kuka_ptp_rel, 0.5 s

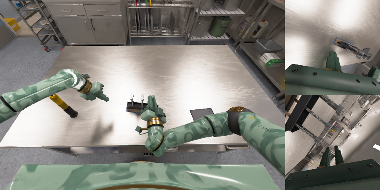R joints 51 21 -110 111 1 -124 7, 419 -45 964, 99 4 -11, 4 77 64, 14. L joints 52 51 -68 93 107 -69 56, 460 203 902, 5 -50 -86, 9 -86 51, 0. Torso joints 405. Base. Head 0 55. Camera 117 0 1431, 57 0 -82, 0 -100 0

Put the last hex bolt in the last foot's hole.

R: PTP_REL {A1 -0.63, A2 12.06, A3 4.79, A4 9.36, A5 2.18, A6 8.97, A7 10.95}
L: PTP_REL {A1 0.10, A2 0.09, A3 0.01, A4 0.19, A5 0.03, A6 -0.08, A7 0.16}
L: GRIP(0.3)
SET_torso({t1 -1.0})
